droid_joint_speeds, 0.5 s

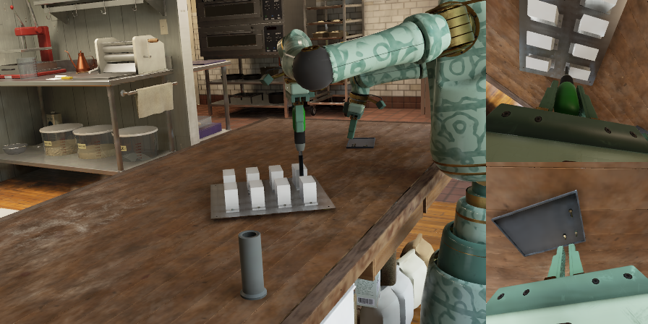R joints 53 55 -59 96 84 -86 48, 519 -330 42, 22 5 -97, -23 97 0, 9. L joints 83 49 -74 113 122 -120 -43, 455 222 186, 0 0 -100, 57 -82 0, 34. Torso joints 300. Base. Camera -202 1546 476, 52 -82 -25, -85 -52 -7

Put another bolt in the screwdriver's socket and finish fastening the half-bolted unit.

[0.00, 0.00, 0.00, 0.00, 0.00, 0.00, 0.00, 0.91, -0.03, 0.00, 0.00, 0.00, -0.04, 0.02, -0.01, 0.99, 0.000, 0.000, 0.000, 0.000]
